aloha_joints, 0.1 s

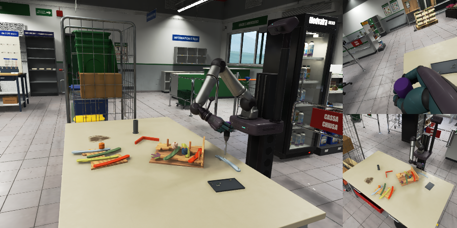R joints 13 44 26 100 42 75 -66, 361 216 197, -82 22 -52, 27 96 -1, 0, tips 16 42 122, 23 56 124, 6 58 124, -10 43 56, -22 42 51. Torso joints 643. Base. Camera 1208 1304 573, -39 -90 -22, -92 39 3
[0.221, 0.763, 0.462, 1.745, 0.725, 1.317, -1.148, 0.00, 0.016, 0.042, 0.122, 0.023, 0.056, 0.124, 0.006, 0.058, 0.124, -0.010, 0.043, 0.056, -0.022, 0.042, 0.051, 0.643, 0.000, 0.000, 0.000]

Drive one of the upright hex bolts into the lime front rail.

[0.227, 0.781, 0.454, 1.735, 0.714, 1.319, -1.160, 0.00, 0.017, 0.048, 0.120, 0.022, 0.053, 0.123, 0.005, 0.055, 0.122, -0.011, 0.042, 0.056, -0.021, 0.042, 0.051, 0.643, 0.000, 0.000, 0.000]
